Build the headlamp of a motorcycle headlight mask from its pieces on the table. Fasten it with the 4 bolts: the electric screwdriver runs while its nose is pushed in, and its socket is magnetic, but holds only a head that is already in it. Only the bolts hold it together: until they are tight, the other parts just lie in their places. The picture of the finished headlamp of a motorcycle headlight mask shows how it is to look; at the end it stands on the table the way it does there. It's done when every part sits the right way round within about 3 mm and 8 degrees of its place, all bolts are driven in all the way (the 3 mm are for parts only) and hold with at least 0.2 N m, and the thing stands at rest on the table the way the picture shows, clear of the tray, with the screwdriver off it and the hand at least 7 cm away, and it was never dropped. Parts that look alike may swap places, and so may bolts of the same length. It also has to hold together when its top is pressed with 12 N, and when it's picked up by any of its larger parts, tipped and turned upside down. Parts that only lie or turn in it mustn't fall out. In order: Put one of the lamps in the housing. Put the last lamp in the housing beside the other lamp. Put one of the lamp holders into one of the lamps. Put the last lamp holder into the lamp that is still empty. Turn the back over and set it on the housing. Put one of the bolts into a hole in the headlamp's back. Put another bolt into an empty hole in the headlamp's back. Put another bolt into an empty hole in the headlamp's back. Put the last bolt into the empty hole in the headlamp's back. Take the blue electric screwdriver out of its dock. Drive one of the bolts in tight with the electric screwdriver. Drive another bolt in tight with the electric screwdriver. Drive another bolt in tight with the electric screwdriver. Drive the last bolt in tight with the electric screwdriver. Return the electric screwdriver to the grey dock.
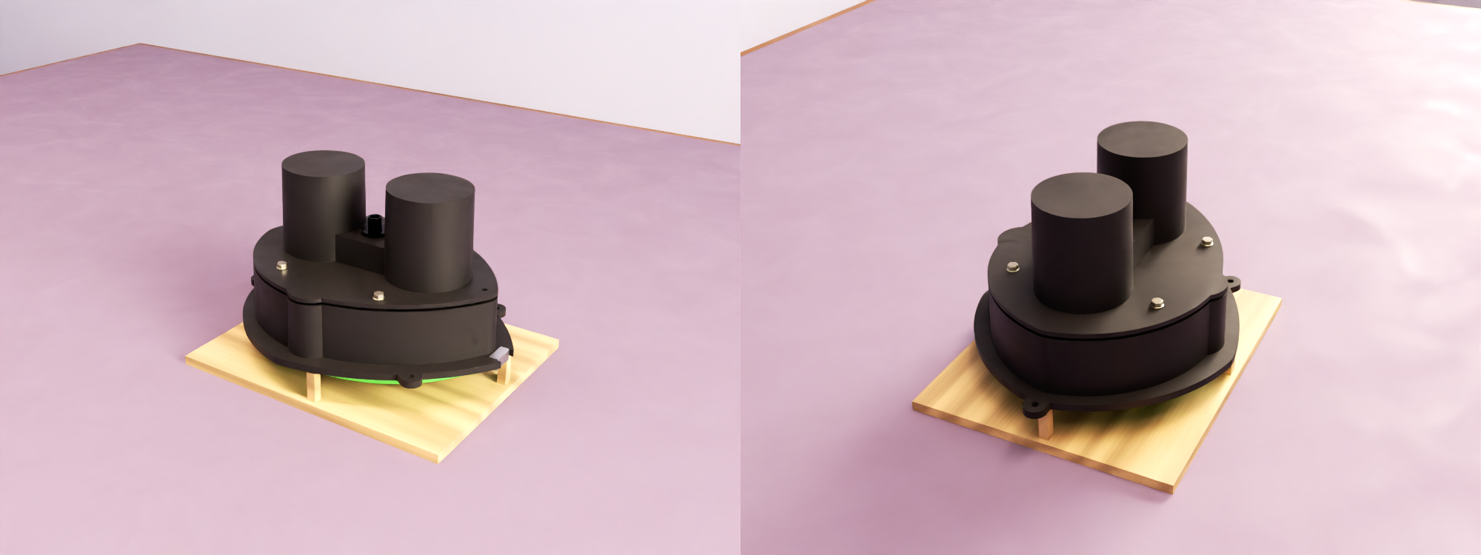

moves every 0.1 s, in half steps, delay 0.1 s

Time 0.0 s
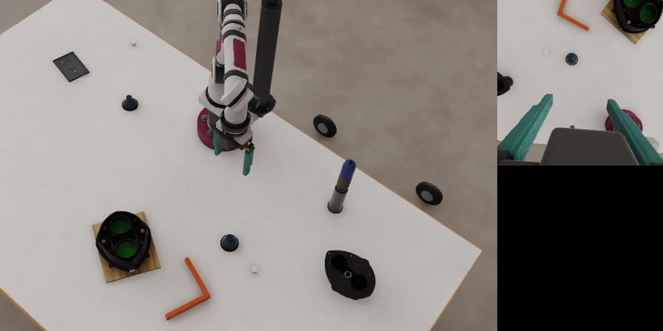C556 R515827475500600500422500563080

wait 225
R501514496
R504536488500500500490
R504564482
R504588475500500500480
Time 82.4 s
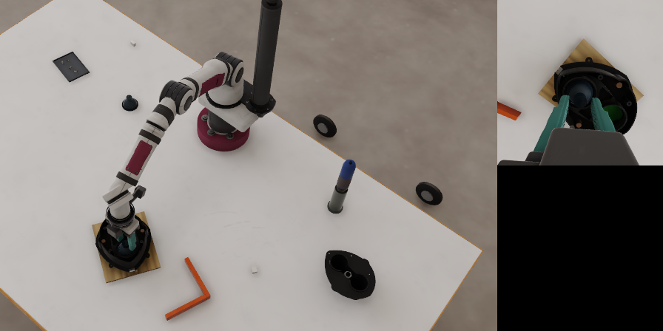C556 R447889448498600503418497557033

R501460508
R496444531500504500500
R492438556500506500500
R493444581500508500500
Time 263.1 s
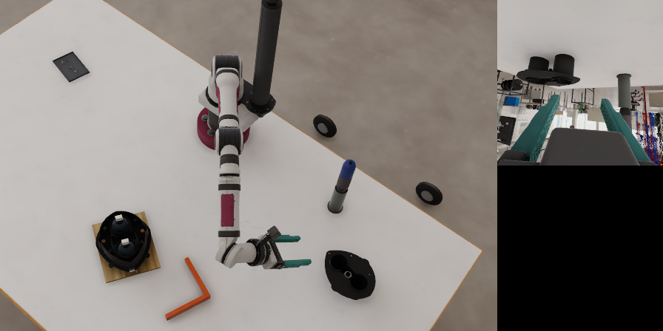C556 R568885443582549529467499594061

R553574488505532477500
R533570492502526482500
R518558496500520487500
R508540497500512494500
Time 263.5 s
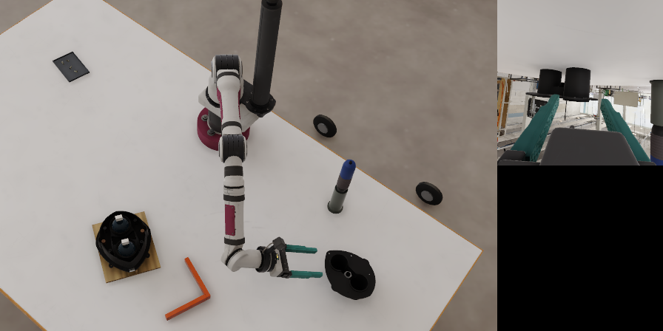C556 R578899441593534513486499599061

hold
hold
hold
hold
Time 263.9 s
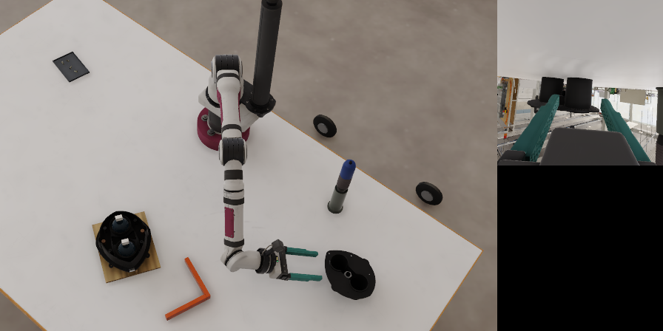C556 R579902441594533510490500599061

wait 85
R502502499
R505504496499496498500
R511506496499492498500
R525512500
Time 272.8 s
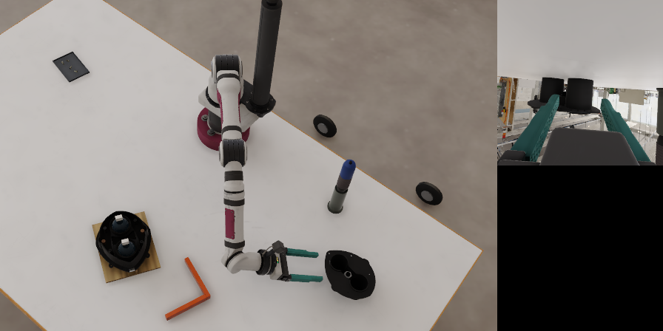C556 R579903440594532511488500599061

R537516504500496500500
R540514505
R538512506
R533512503
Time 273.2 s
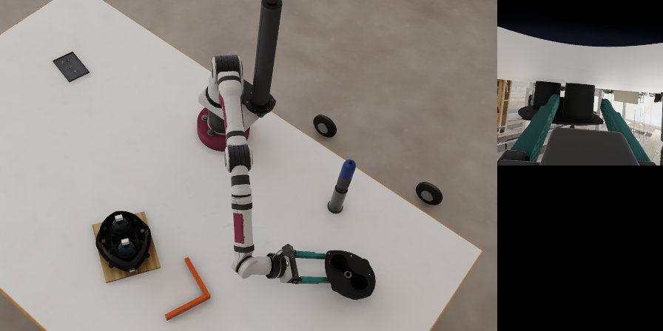C556 R587906441594532514485500599061

R529510503
R522508501
R517506500
R513504502
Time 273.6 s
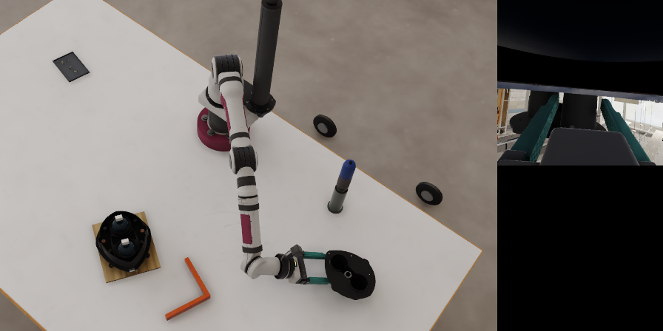C556 R592908442594532514485500599061

R511502500
hold
hold
hold
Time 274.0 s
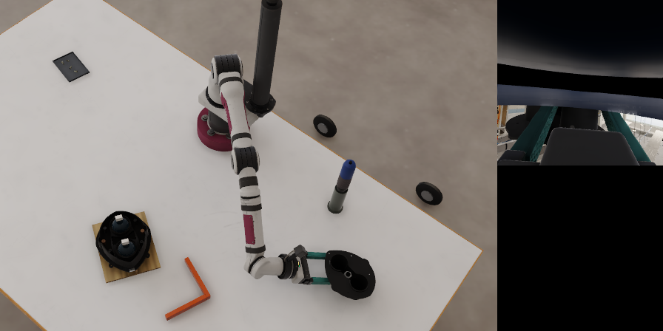C556 R594908442594532514485500599061

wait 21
R500500500500500500460
R500500500500500500460
R500500500500500500460
R500500500500500500460
R500500500500500500490
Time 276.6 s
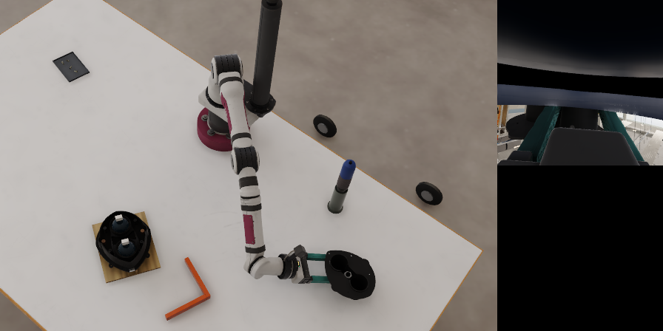C556 R594908442594532514485500599053

R500500500500500500490
R500500500500500500490
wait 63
R499486498
R496466499497500503500
R478452504490502514500
R455448512481506526500
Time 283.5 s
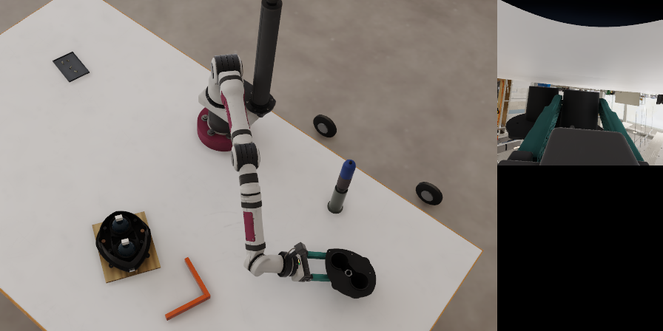C556 R593904442593534513486501599053

R429456521475508537500
R409468530473510543500
R398480536474512545500
R394490537474514545500
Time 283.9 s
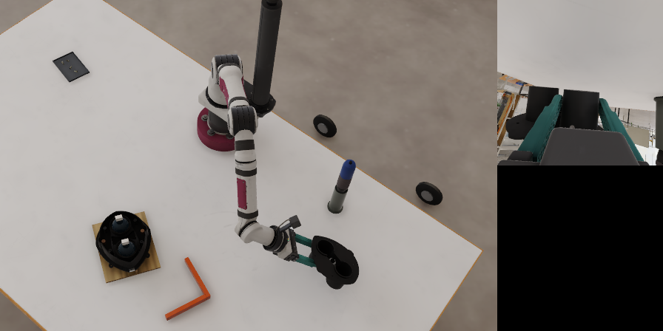C556 R577896446581558496493517598053

R396502537474516545500
R400512535475518545500
R415522530479520541500
R433530526481518536500
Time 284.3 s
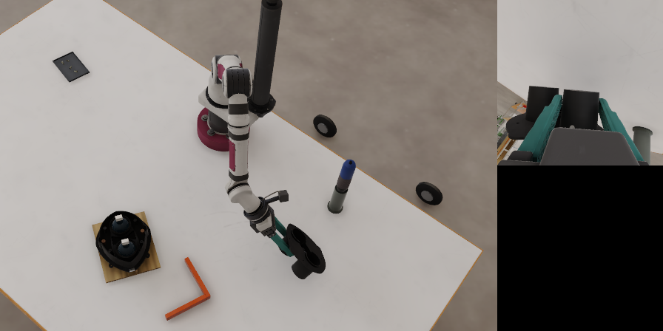C556 R556896453558577474498534594053

R455534518487514528500
R478534510493508517500
R493524505497504510500
R498508501
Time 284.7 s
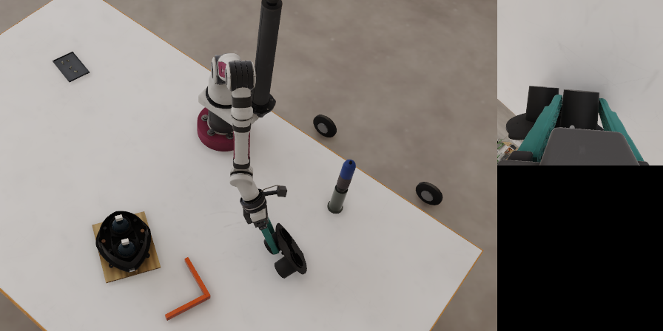C556 R549903456542583463499541591052

hold
hold
R500500500
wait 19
R500500500
R497504499
R497506499
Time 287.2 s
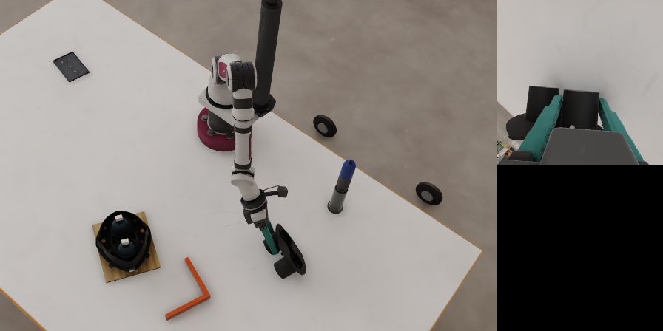C556 R549903456541583463499541591052

hold
R500504500
R500504500
R500504500
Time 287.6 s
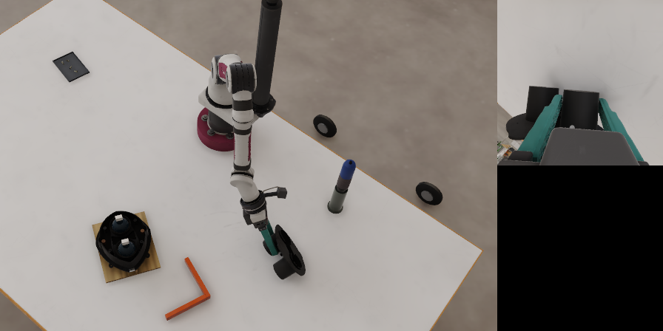C556 R548904456541583463499541591052

R500504500
R500504500
R502506499
R502506499
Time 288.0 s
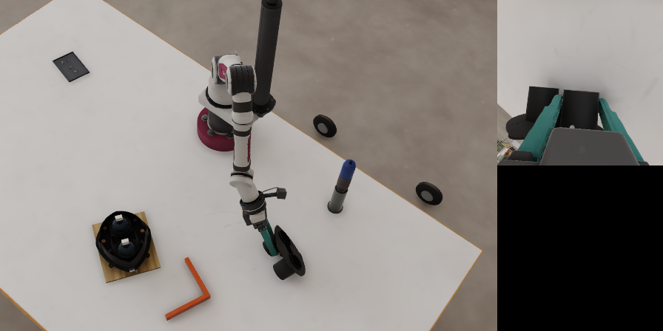C556 R548905456541583462500541591052

R500500500500500500500
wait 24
R502500499500500500514
R502500499500500500509
hold
hold
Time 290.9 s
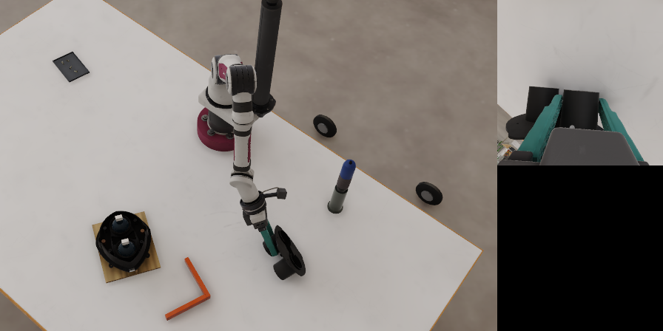C556 R548905456541583463500541591059

hold
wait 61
R495490504
R487474511
R481460517
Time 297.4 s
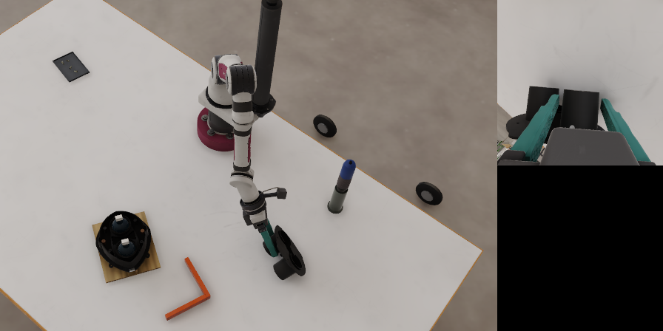C556 R548905456541583462500541591061

R479456520502498499500
R483464512506492494500
R488480502512484485500
R491494493517476477500
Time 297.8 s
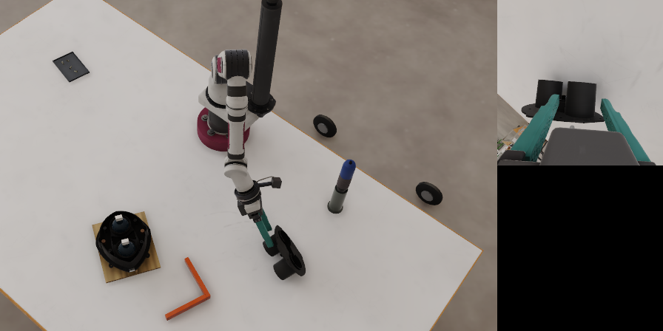C556 R544896460544583464498540592061

R490502489524470470500
R486506486530466466505
R481510483535462462500
R481514483540462463503
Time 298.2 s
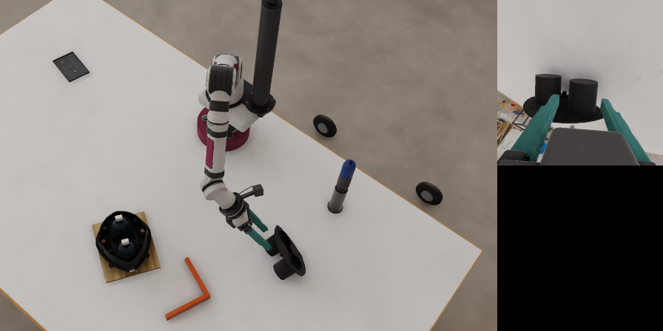C556 R542896457564576488487527595061

R484518484540466463500
R489522487535474468500
R493522492527482475500
R499518496518488485500
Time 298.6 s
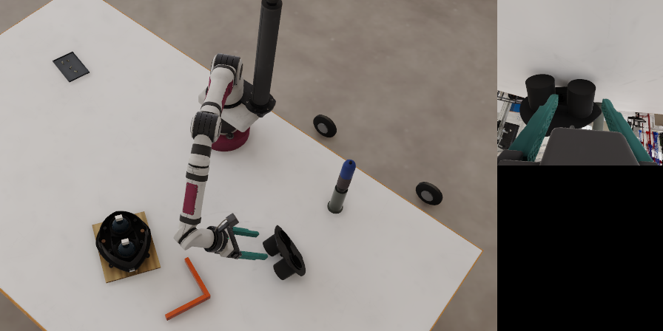C556 R538900454580555525467505594064

hold
hold
hold
hold
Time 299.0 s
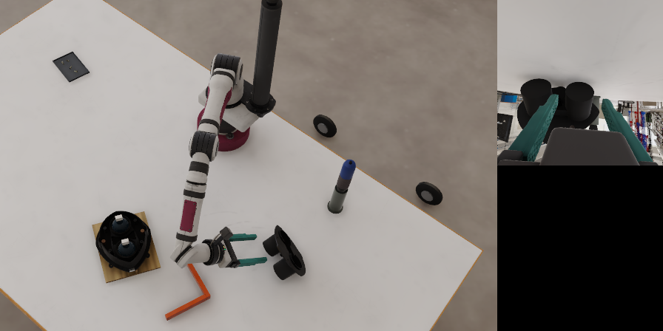C556 R538902453581548533462499593064

hold
hold
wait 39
R505502502
R510504505
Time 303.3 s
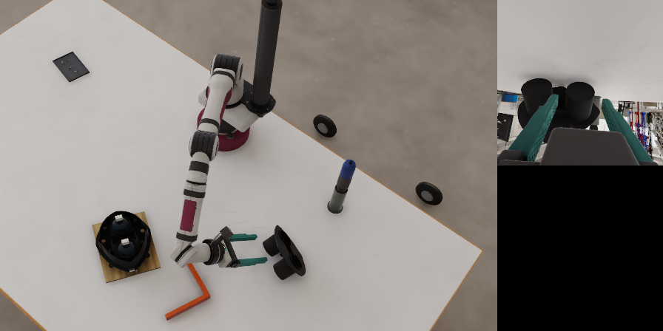C556 R538902453581548533463500593064

R518508509
R525512510
R527514510
R524514508
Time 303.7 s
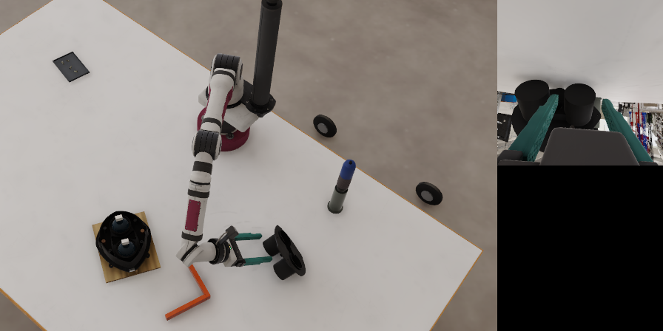C556 R543904455582548533463500593064

R520512508
R515508505
R510506503
R507504502
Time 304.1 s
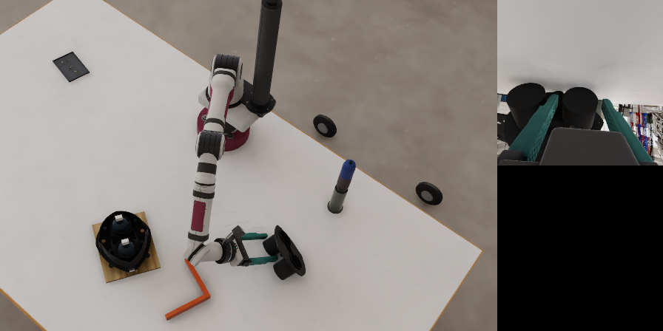C556 R546906456582548533463500593064

R505502502
hold
R500500500
hold
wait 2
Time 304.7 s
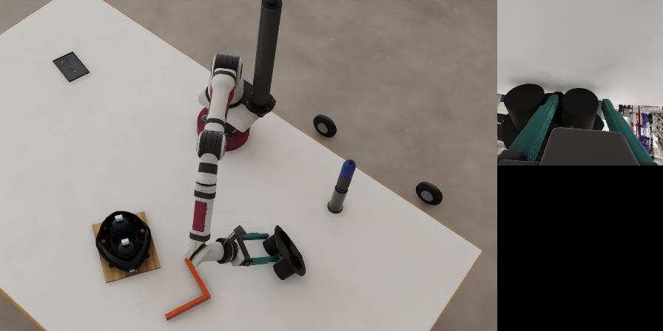C556 R547907457581548533463500593064

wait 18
R500500500502500499460
R500500500502500499460
R500500500500500500460
hold
hold
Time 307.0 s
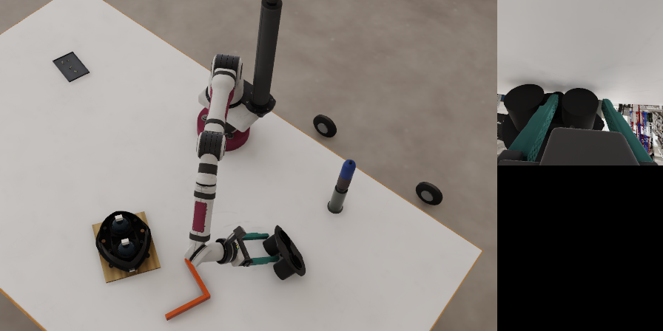C556 R547907457582547533463499593064

hold
R500500500500500500460
R500500500500500500490
R500500500500500500490
R500500500500500500490
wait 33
R500494500
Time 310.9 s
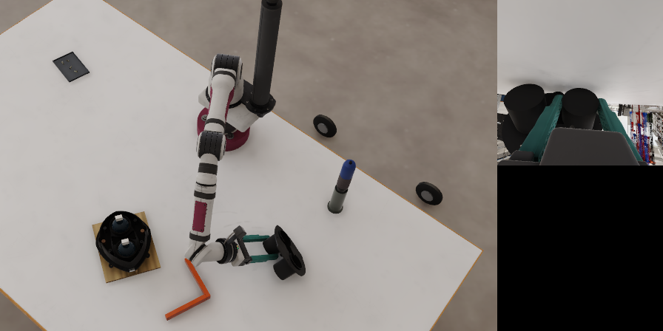C556 R547907457582547533463499593051

R500478500499498504500
R497458499494494513500
R494448496487488530500
R489446493480484545500
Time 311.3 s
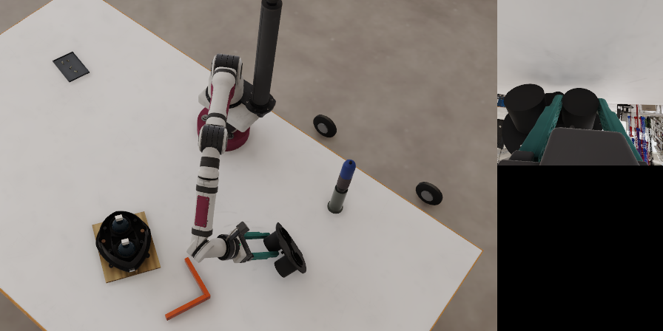C556 R547901457577554534460499592051

R485452493474480554500
R482462491471480555500
R482470491468480554500
R484476491466478554500
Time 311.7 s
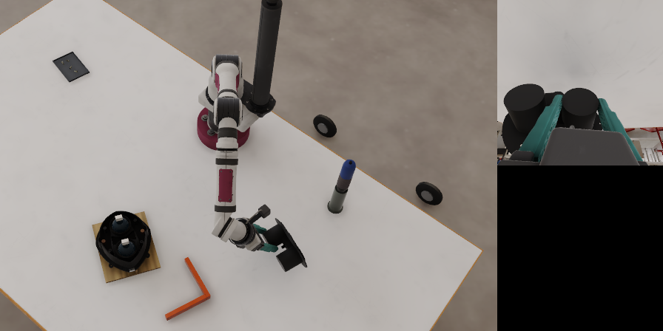C556 R544892455546584528449499586051

R481482490464478555500
R479486488462480554500
R479490488460480550500
R479492488458478549500
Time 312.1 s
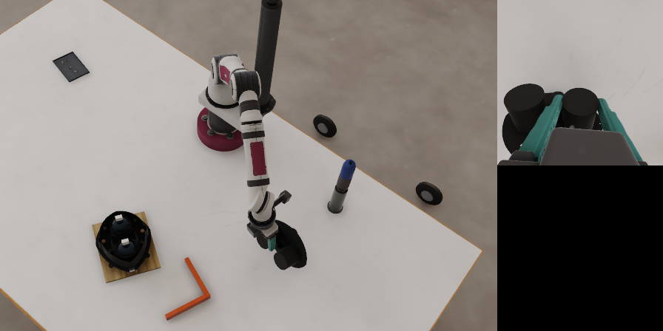C556 R540888453508599508438499578051

R479494488456478549500
R481496490457480545500
R484500491457482541500
R485502493460482537500
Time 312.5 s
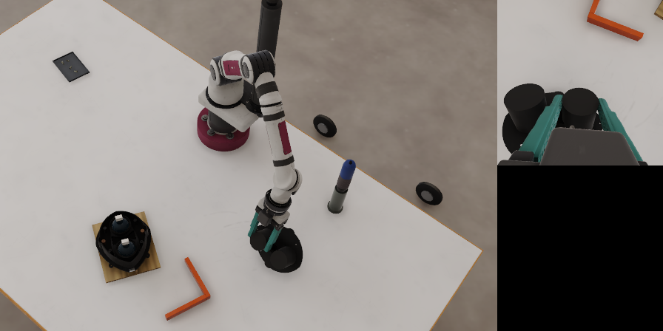C556 R536887450476594476427499569051

R485506495461482535500
R487508494460484531500
R487510492459484529500
R487514492458484530500
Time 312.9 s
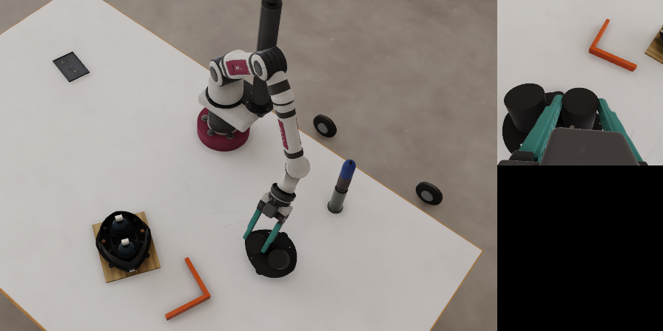C556 R533888449460575448420499560051

R487522492454482531500
R491528493455482529500
R496530495464486519500
R499526498479492512500
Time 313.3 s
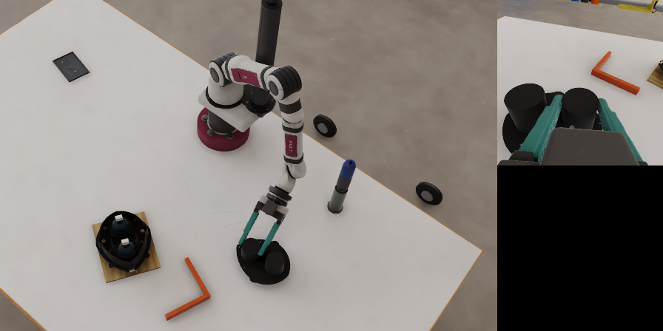C556 R531893448455547424414499550051

R500516500491496505500
hold
hold
hold
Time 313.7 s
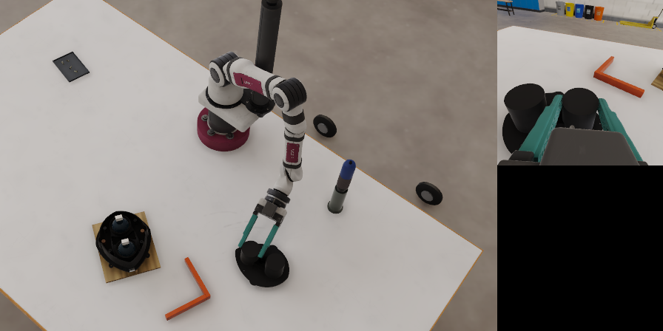C556 R531896448456540420412499548051

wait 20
R498502501
R498504501
R498506501
R500506500
R500504500
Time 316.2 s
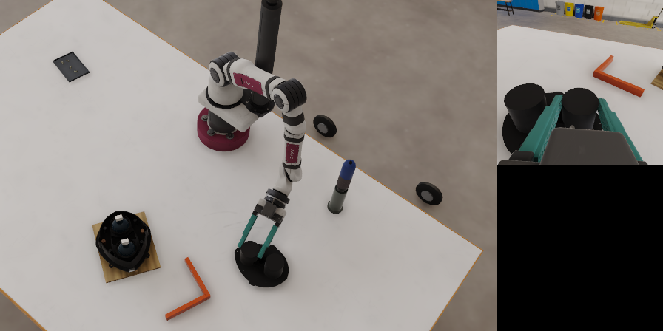C556 R530897448456540420412499548051

R501504502
R500504500
R500506500
R500506500
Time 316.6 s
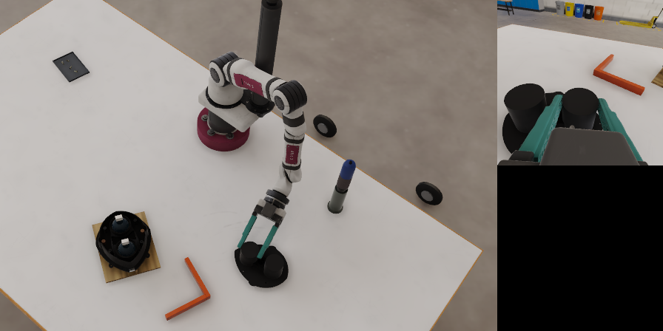C556 R530898448456540420412499548051

R500504500
R500500500500500500500
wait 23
R500500500500500500514
R500500500501500502513
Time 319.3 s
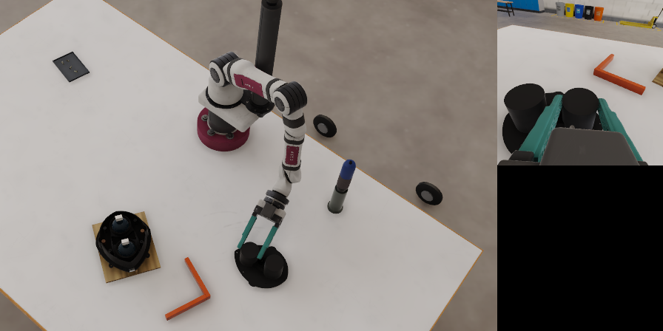C556 R530898448456540420412500548051

hold
hold
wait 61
R500486500
R500466500
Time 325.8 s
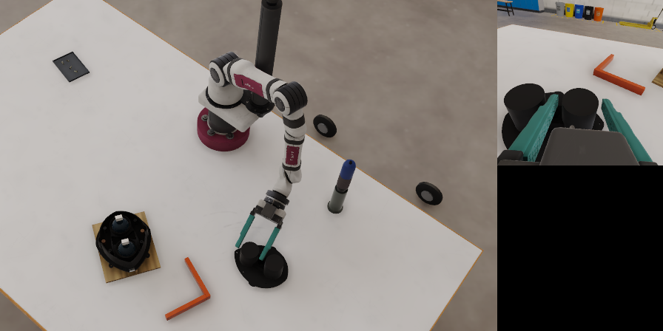C556 R530898448456540420412499548064

R499444498507512495500
R501430497516526490500
R505428496522538484500
R509436497524546479497
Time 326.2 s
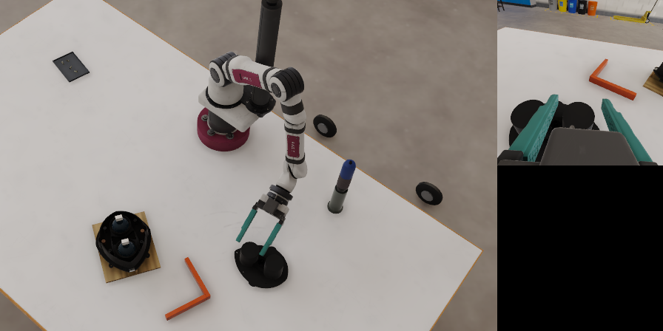C556 R530888448451545426417499555064

R513448495527552474507
R515460495525554470504
R513472493523554464500
R513482495521554463504
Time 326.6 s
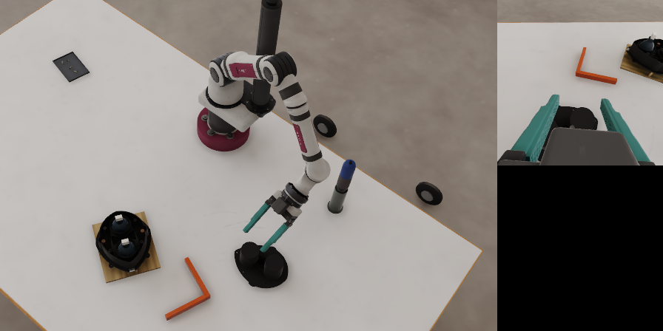C556 R532876446439566456441500581061

R513492495516556461500
R514498497513558459497
R513506495508558457500
R513514495504558456496
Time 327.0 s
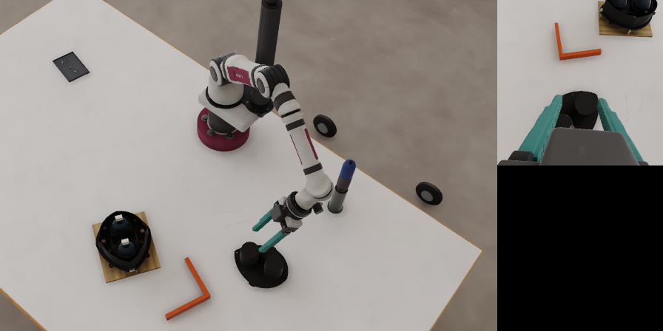C556 R535874446450586489478500598052

R511524496497558456500
R512534498493558456500
R510546499490556459500
R508556497489552464500
